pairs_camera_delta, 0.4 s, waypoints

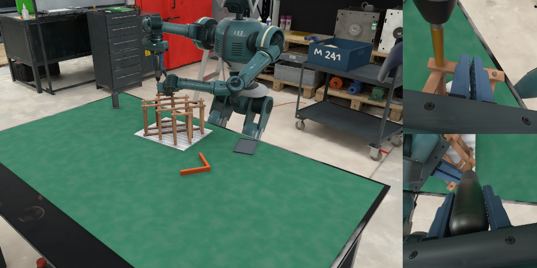R -225 -357 1817, -1 90 45, -93 -17 31, 34. L -191 -229 1887, -24 10 97, 96 -11 25, 4. Base. Camera 821, 1 -90 -44

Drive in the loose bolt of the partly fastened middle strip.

R: position x=-1 y=-4 z=-2 grip=-34 | L: position x=+0 y=+6 z=+2 rotation rx=-0.6 ry=+0.2 rz=-0.5 grip=+3 | base forward=+0 left=+0 turn_left=+0.0
